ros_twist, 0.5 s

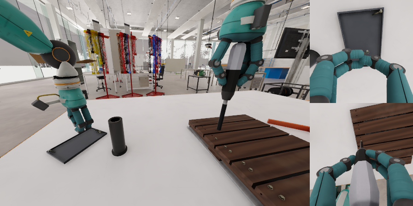R 450 -218 223, 1 -2 -100, 0 -100 2, 19, tips 0 -18 144, 12 17 146, -12 19 146. L 521 223 49, 1 -1 -100, 59 81 0, 0, tips 0 4 129, 12 -4 130, -12 -2 130. Base. Head -4 20. Camera 197 -7 258, 94 -7 -34, -8 -100 0

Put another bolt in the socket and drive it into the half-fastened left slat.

right_twist: {linear: {x: -0.001, y: 0.004, z: 0.000}, angular: {x: 0.00, y: 0.00, z: 0.00}}
right_gripper: {position: 0.004}
right_thumb: {thumb_x: 0.000, thumb_y: 0.000, thumb_z: 0.000}
right_index: {index_x: 0.000, index_y: 0.000, index_z: 0.000}
right_middle: {middle_x: 0.000, middle_y: 0.000, middle_z: 0.000}
left_twist: {linear: {x: -0.061, y: -0.039, z: 0.054}, angular: {x: -0.27, y: -0.12, z: -1.36}}
left_gripper: {position: 0.000}
left_thumb: {thumb_x: 0.000, thumb_y: 0.000, thumb_z: 0.000}
left_index: {index_x: 0.000, index_y: 0.000, index_z: 0.000}
left_middle: {middle_x: 0.000, middle_y: 0.000, middle_z: 0.000}
cmd_vel: {linear: {x: 0.000, y: 0.000}, angular: {z: 0.000}}
head: {pan: 0.00, tilt: 0.00}
